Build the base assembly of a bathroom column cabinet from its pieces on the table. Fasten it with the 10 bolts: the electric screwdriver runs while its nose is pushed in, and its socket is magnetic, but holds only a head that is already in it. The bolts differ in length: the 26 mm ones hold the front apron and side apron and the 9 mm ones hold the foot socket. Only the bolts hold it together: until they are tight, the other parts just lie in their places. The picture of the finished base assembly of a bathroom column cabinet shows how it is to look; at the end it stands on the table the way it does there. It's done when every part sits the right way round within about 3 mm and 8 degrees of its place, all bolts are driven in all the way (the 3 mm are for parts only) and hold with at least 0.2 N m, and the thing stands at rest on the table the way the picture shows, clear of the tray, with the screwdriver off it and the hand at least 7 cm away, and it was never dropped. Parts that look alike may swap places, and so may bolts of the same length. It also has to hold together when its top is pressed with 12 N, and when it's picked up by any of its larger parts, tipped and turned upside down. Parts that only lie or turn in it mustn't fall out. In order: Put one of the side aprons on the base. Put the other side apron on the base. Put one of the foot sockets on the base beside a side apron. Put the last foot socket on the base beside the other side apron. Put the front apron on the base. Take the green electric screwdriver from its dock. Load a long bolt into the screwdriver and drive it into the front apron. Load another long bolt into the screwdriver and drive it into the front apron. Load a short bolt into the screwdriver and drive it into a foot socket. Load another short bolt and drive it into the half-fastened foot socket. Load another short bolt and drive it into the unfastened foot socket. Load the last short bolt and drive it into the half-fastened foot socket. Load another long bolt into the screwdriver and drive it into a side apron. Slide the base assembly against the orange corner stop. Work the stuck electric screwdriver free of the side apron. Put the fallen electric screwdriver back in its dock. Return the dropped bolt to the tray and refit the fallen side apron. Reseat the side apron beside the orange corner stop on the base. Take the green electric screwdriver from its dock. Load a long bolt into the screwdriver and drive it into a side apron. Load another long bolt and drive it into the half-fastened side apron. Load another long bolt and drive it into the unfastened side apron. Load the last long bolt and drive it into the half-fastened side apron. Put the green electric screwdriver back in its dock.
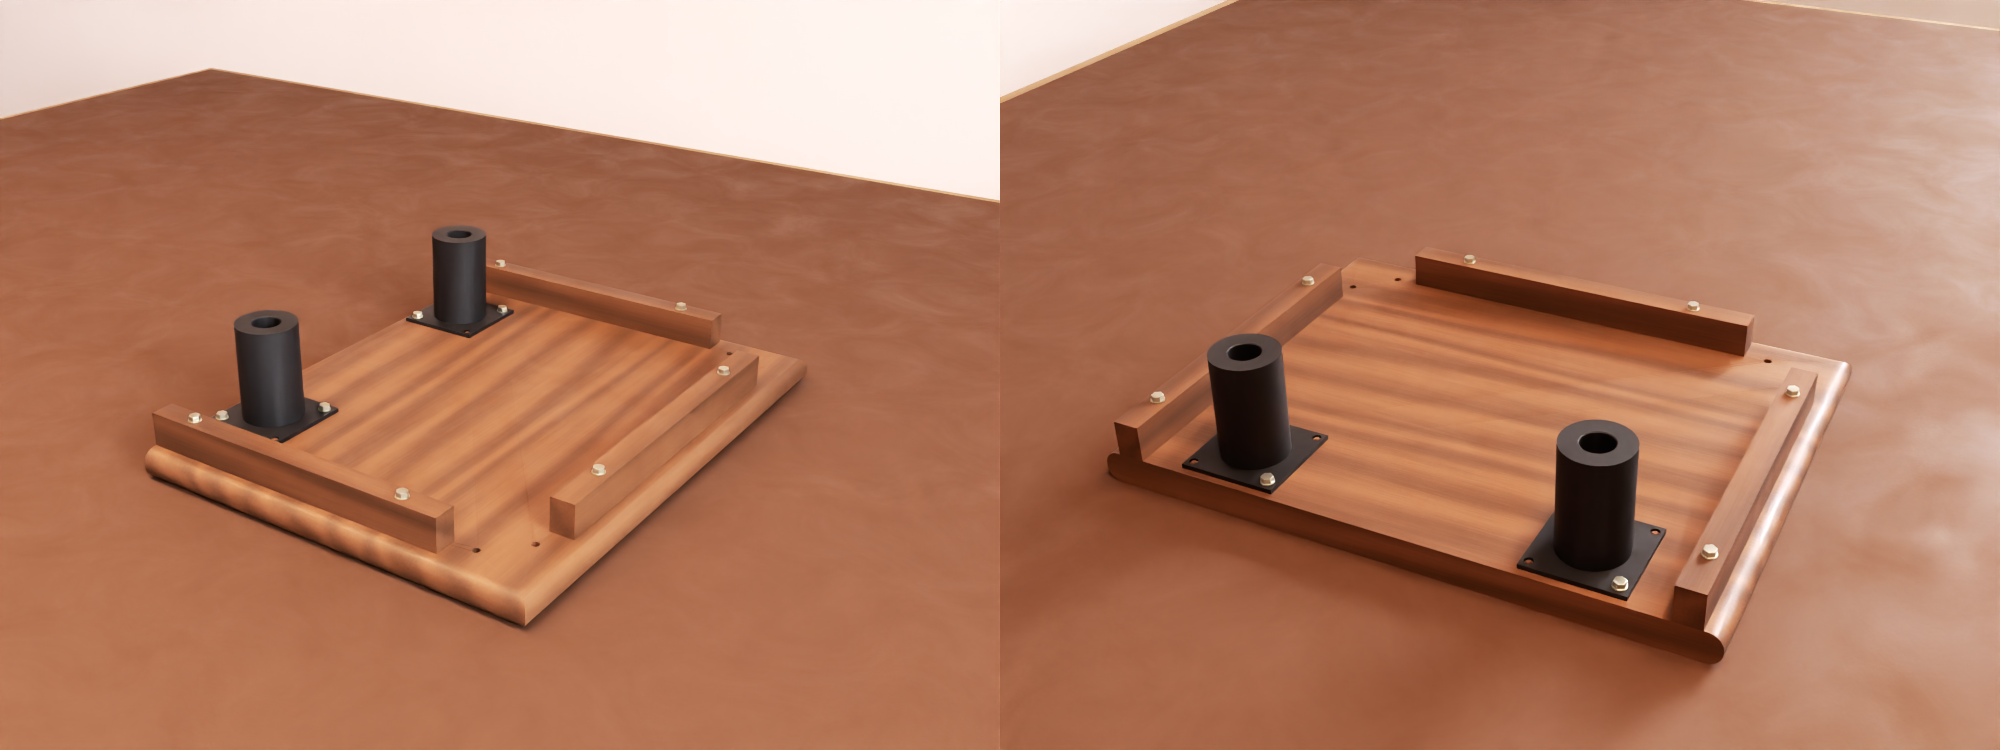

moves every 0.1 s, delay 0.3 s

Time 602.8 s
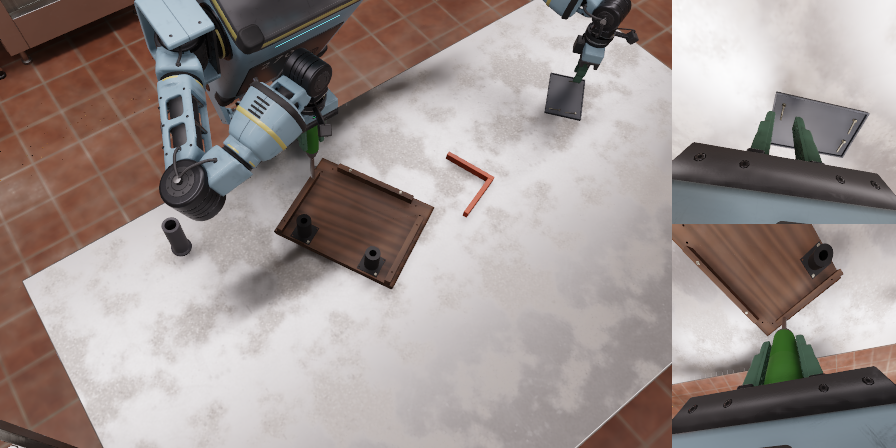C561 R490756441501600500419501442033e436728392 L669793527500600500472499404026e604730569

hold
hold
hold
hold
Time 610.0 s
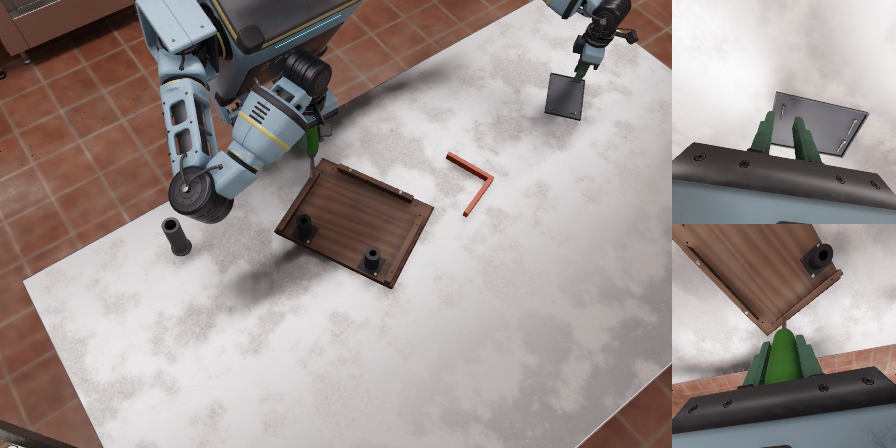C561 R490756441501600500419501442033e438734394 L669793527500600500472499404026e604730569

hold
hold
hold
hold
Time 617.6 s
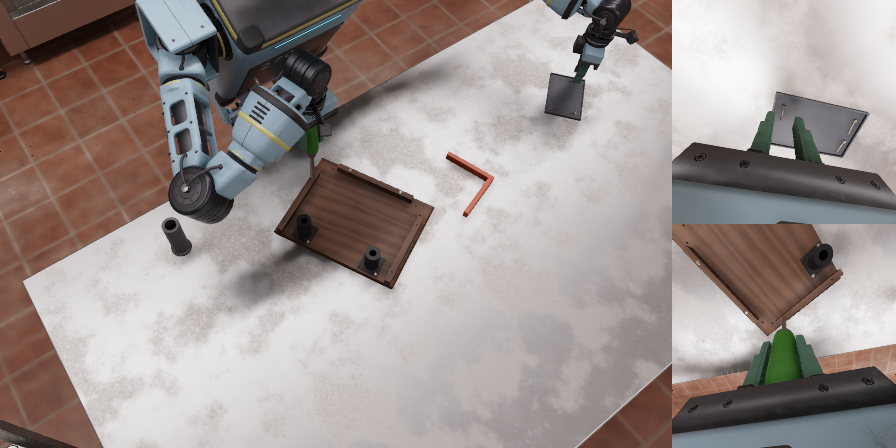C561 R490756441501600500419501442033e438734394 L669793527500600500472499404026e604730569

hold
hold
hold
hold
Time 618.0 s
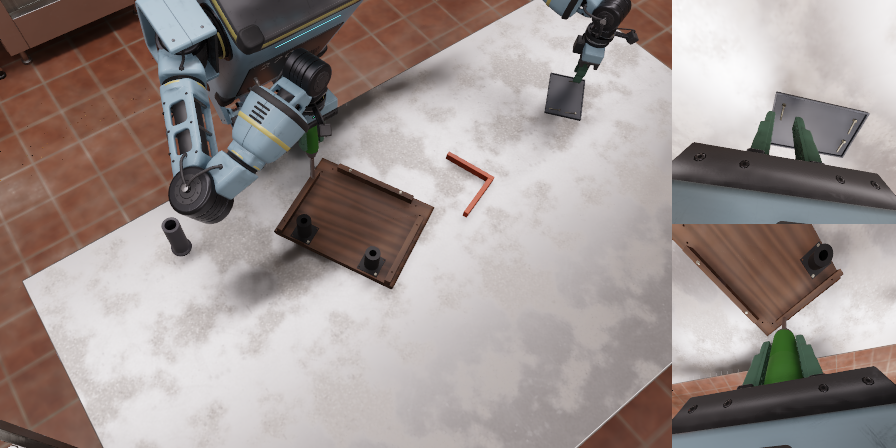C561 R490756441501600500419501442033e438734394 L669793527500600500472499404026e604730569

R499505498
hold
R499504499
R499504499
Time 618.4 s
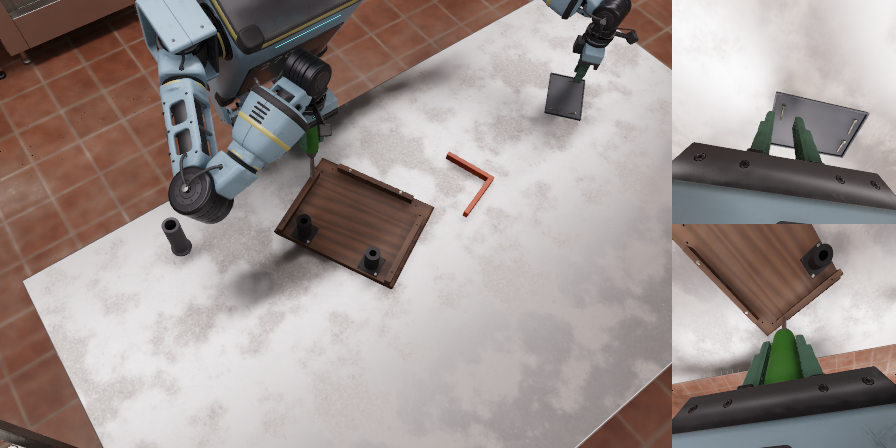C561 R490756441501600500419501442033e438734394 L669793527500600500472499404026e604730569

hold
hold
hold
hold
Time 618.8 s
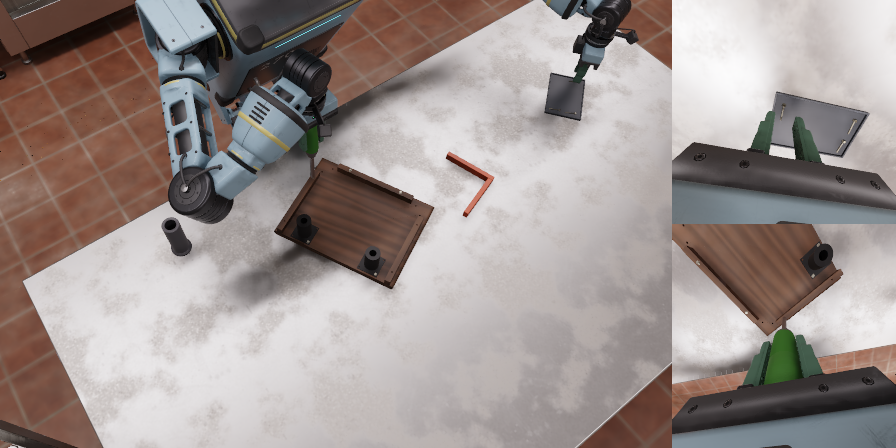C561 R490756441501600500419501442033e438734394 L669793527500600500472499404026e604730569

hold
hold
hold
hold
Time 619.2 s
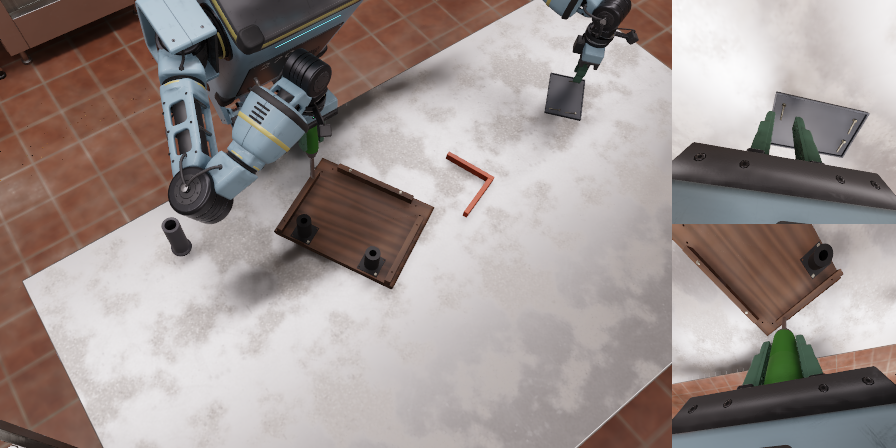C561 R490756441501600500419501442033e438734394 L669793527500600500472499404026e604730569

hold
hold
hold
hold
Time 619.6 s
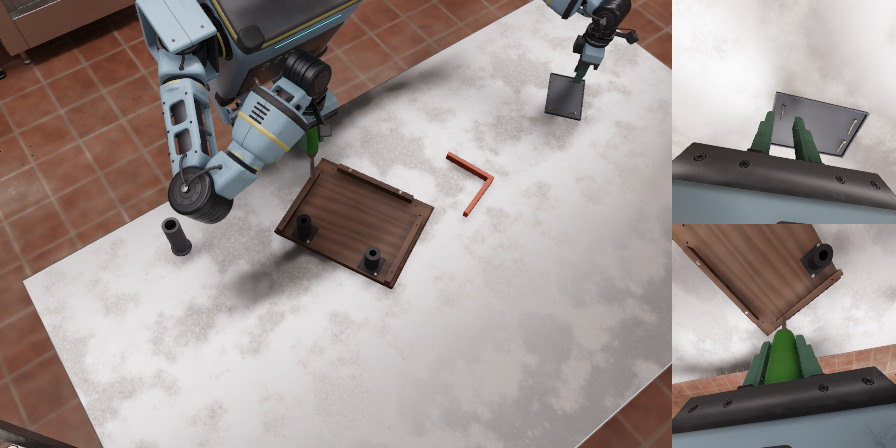C561 R490756441501600500419501442033e438734394 L669793527500600500472499404026e604730569

hold
hold
hold
hold
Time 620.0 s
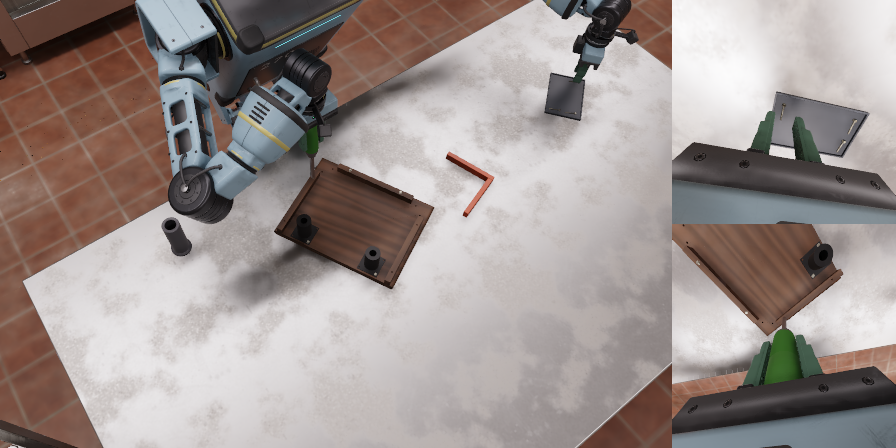C561 R490756441501600500419501442033e438734394 L669793527500600500472499404026e604730569

R499505499
hold
R499504499
hold
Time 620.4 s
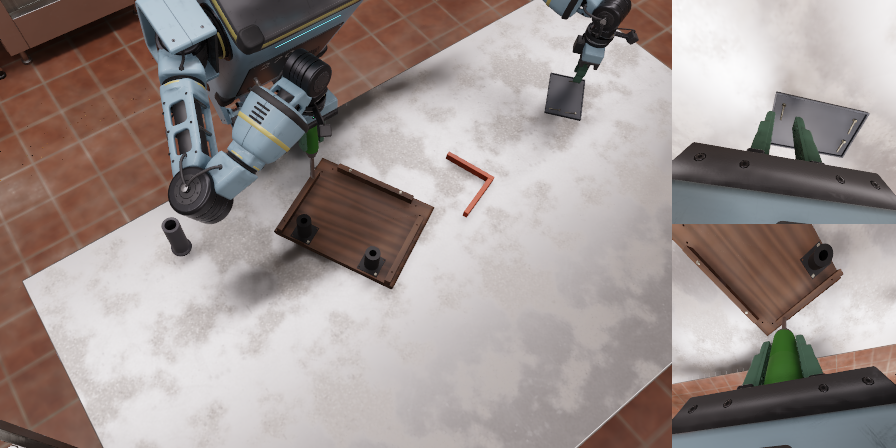C561 R490756441501600500419501442033e438734394 L669793527500600500472499404026e604730569

hold
hold
hold
hold
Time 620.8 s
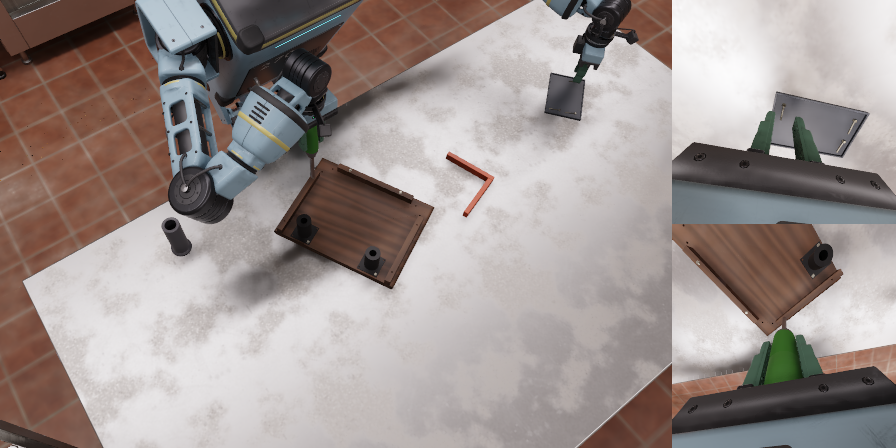C561 R490756441501600500419501442033e438734394 L669793527500600500472499404026e604730569

hold
hold
hold
hold
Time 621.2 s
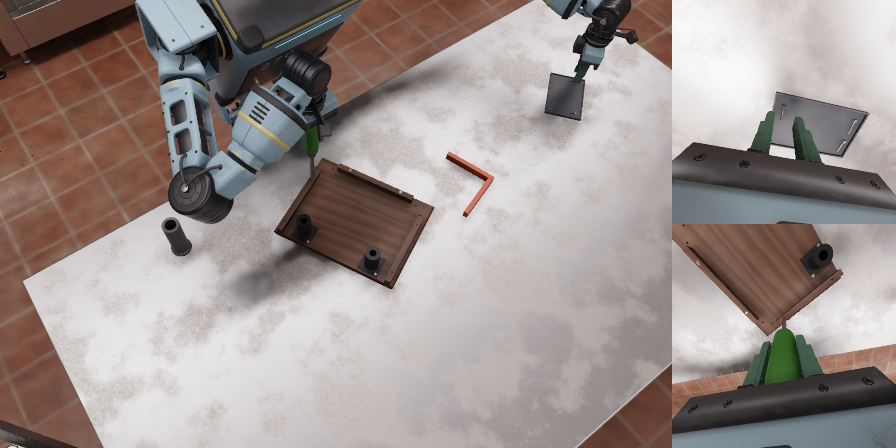C561 R490756441501600500419501442033e438734394 L669793527500600500472499404026e604730569

hold
hold
hold
hold
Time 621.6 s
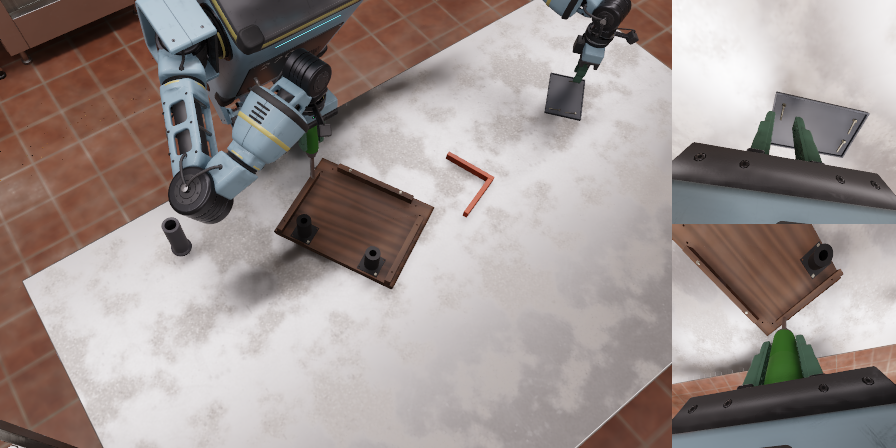C561 R490756441501600500419501442033e438734394 L669793527500600500472499404026e604730569

hold
hold
hold
hold
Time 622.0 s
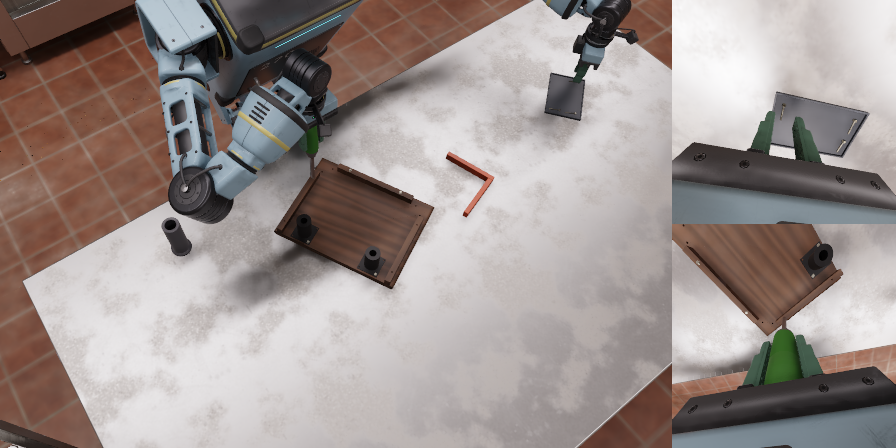C561 R490756441501600500419501442033e438734394 L669793527500600500472499404026e604730569

hold
hold
hold
hold
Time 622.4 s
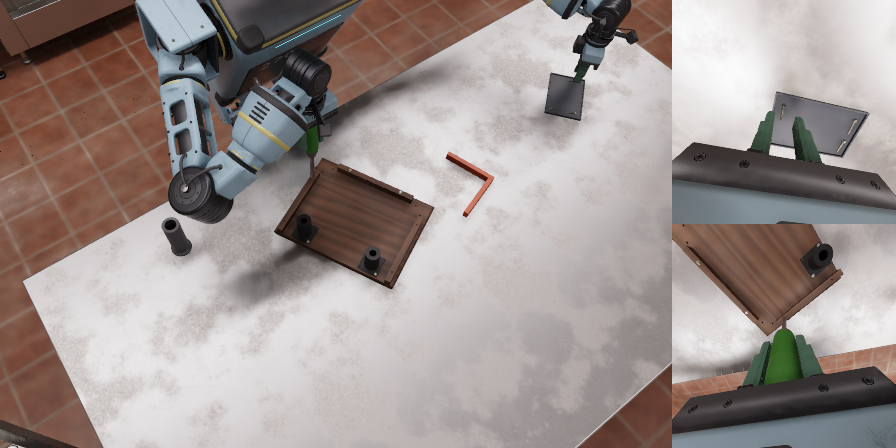C561 R490756441501600500419501442033e438734394 L669793527500600500472499404026e604730569

hold
hold
hold
hold
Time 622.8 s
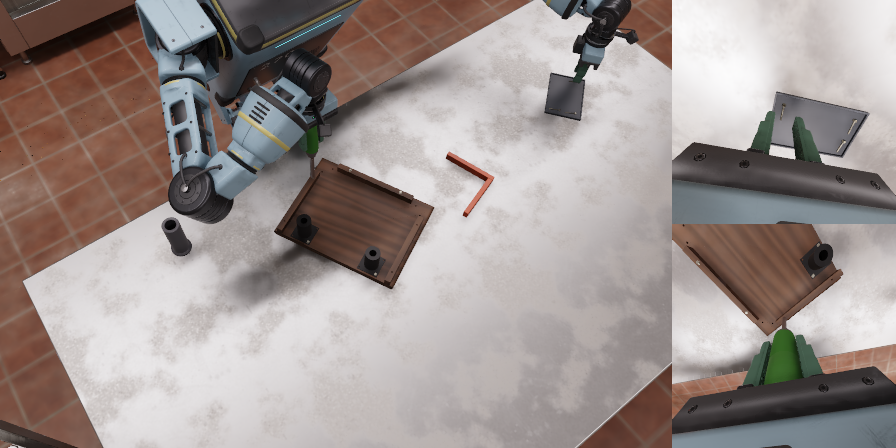C561 R490756441501600500419501442033e438734394 L669793527500600500472499404026e604730569

hold
hold
hold
hold
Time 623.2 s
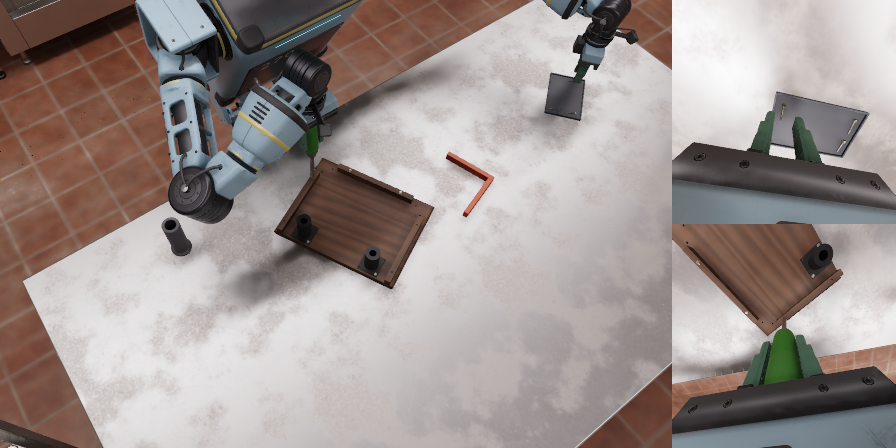C561 R490756441501600500419501442033e438734394 L669793527500600500472499404026e604730569

hold
hold
hold
hold
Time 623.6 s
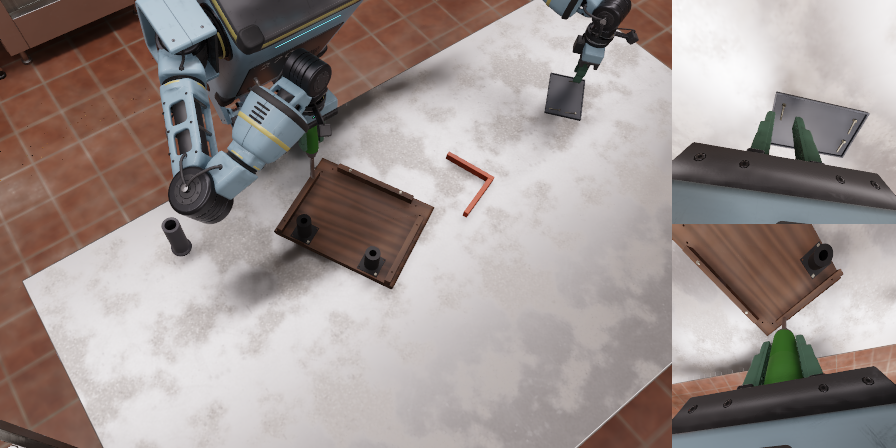C561 R490756441501600500419501442033e438734394 L669793527500600500472499404026e604730569

R499505498
hold
R499504499
R499504499
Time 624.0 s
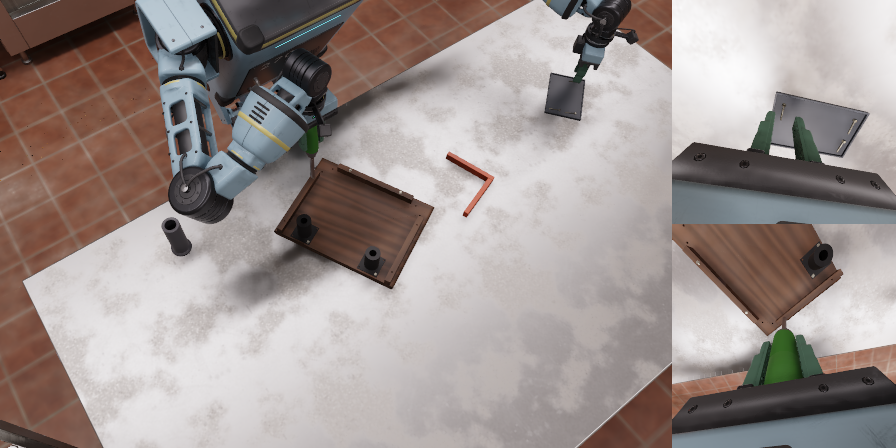C561 R490756441501600500419501442033e438735394 L669793527500600500472499404026e604730569

hold
hold
hold
hold
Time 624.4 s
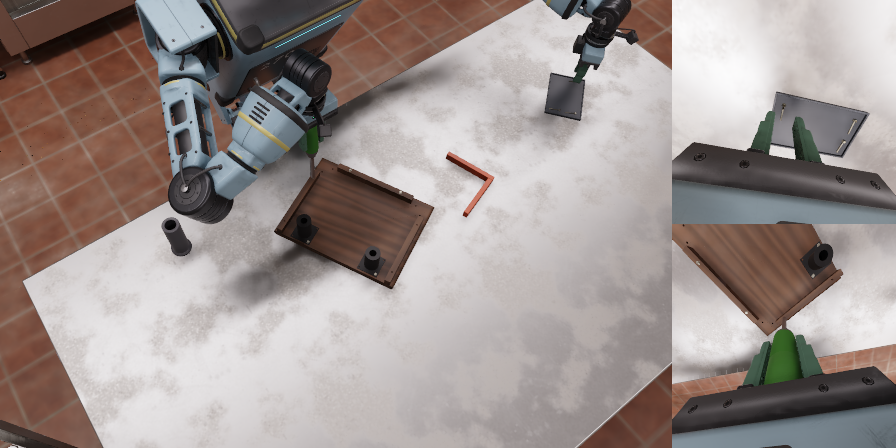C561 R490756441501600500419501442033e438735394 L669793527500600500472499404026e604730569

hold
hold
hold
hold
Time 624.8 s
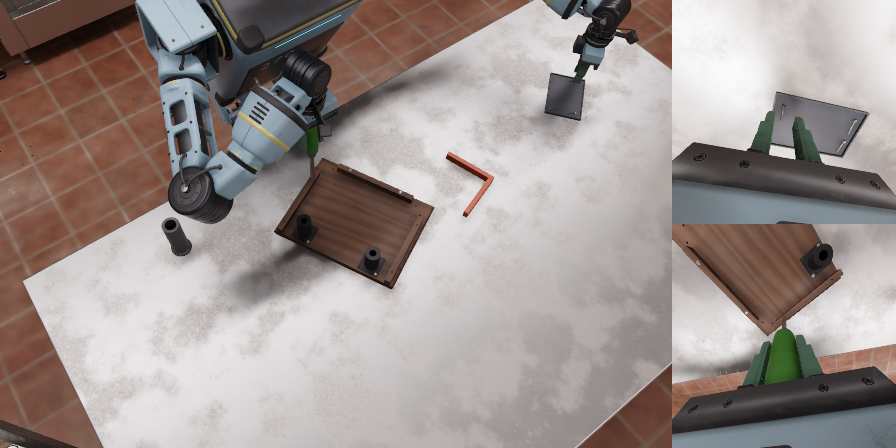C561 R490756441501600500419501442033e438735394 L669793527500600500472499404026e604730569

hold
hold
hold
hold
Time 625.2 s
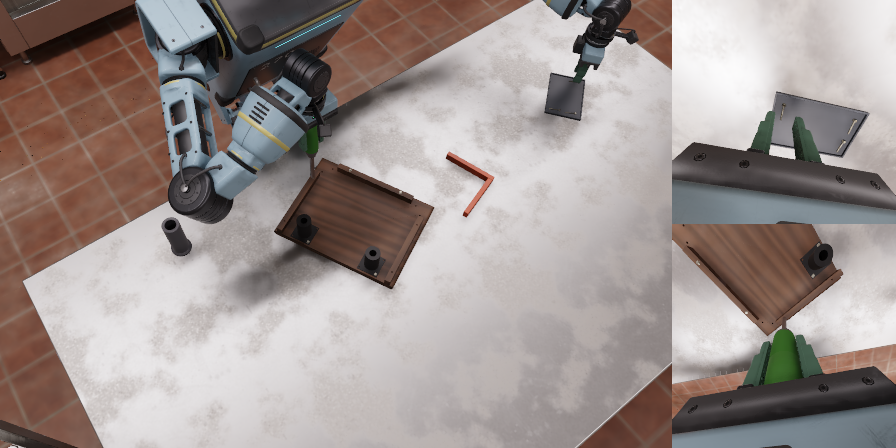C561 R490756441501600500419501442033e438735394 L669793527500600500472499404026e604730569

R500504500
hold
hold
R501503499
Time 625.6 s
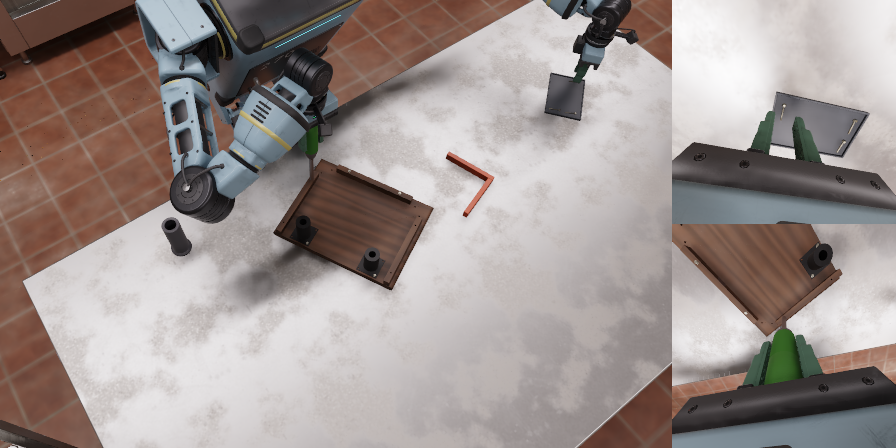C561 R489756441499600498419498441033e439734394 L669793527500600500472499404026e604730569

R500505498
hold
R501502501
R502503499
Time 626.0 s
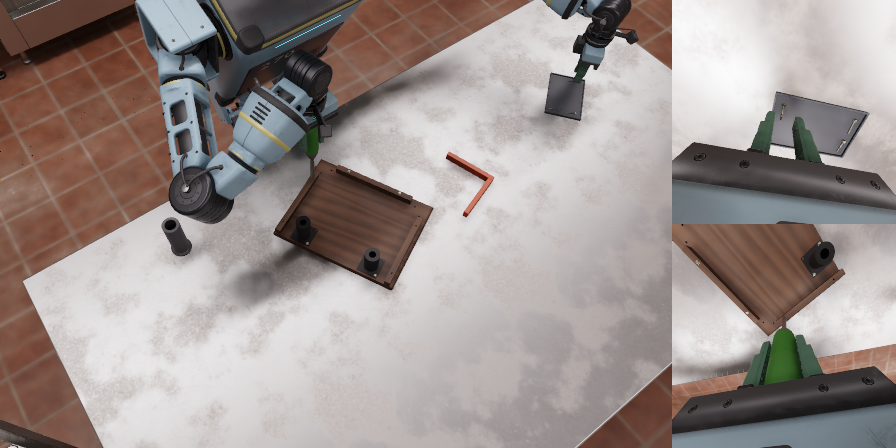C561 R489756440500600498419499441033e438735394 L669793527500600500472499404026e604730569

hold
hold
hold
hold
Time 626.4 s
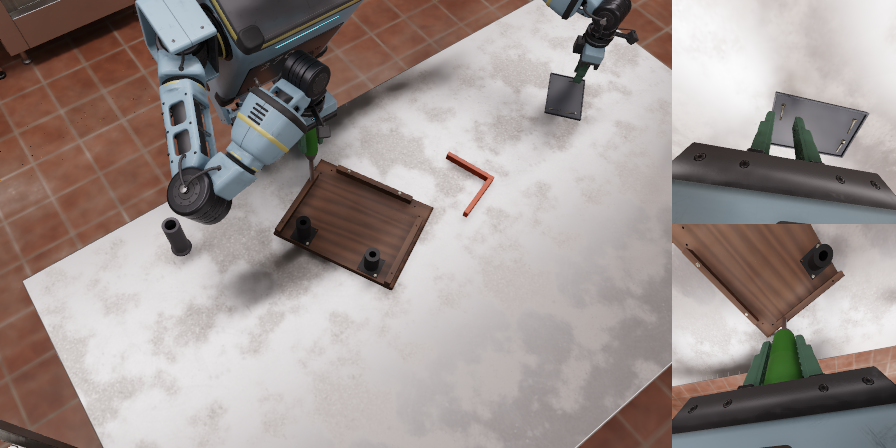C561 R489756440500600498419499442033e439734394 L669793527500600500472500404026e604730569

hold
R499504500
R500504501
hold
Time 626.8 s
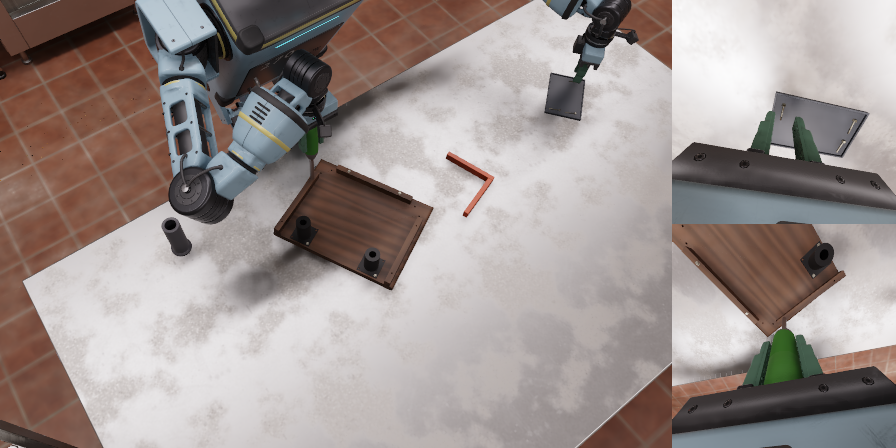C561 R489756440500600498419499442033e438735394 L669793527500600500472500404026e604730569

hold
hold
R501504501
hold
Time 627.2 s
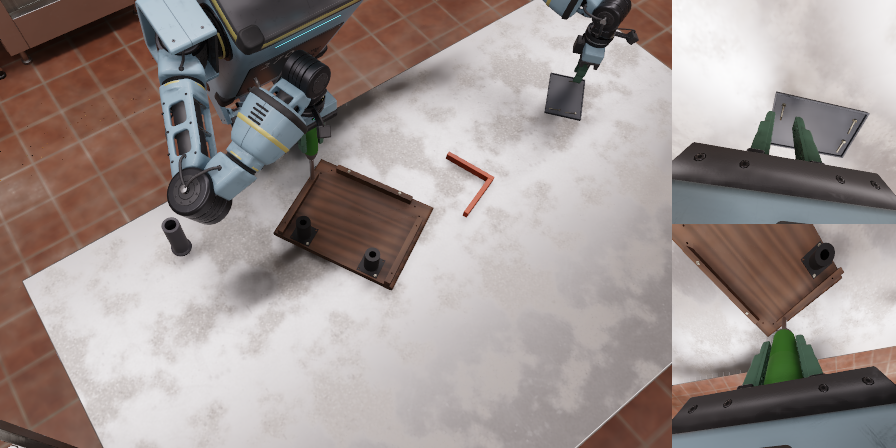C561 R489757440501600498419499441033e438735394 L669793527500600500472500404026e604730569

hold
hold
hold
hold
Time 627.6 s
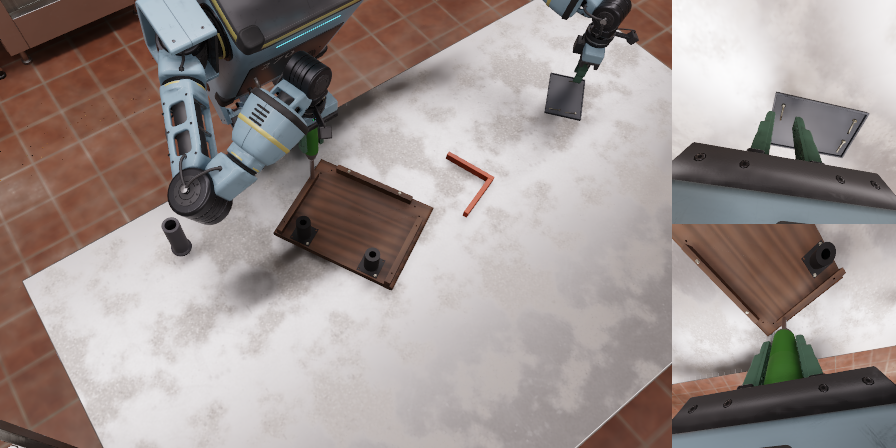C561 R489757440501600499419500441033e438735394 L669793527500600500472500404026e604730569

hold
hold
hold
hold
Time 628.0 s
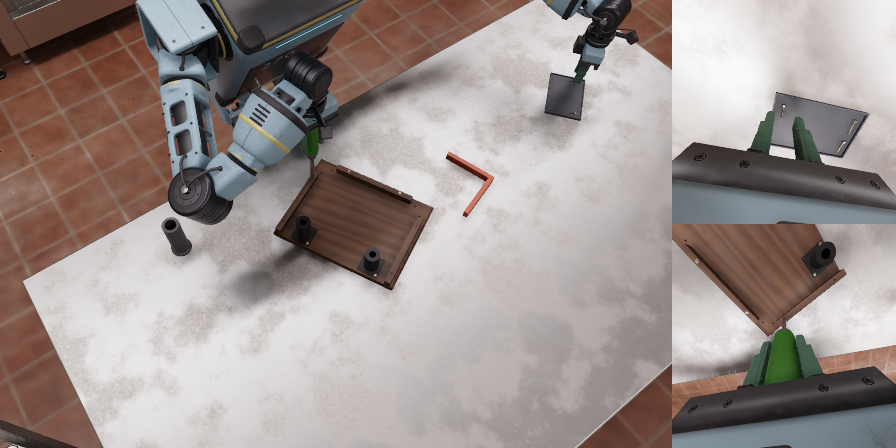C561 R489757440502600499419501441033e438735394 L669793527500600500472500404026e604730569

hold
hold
hold
R502504499
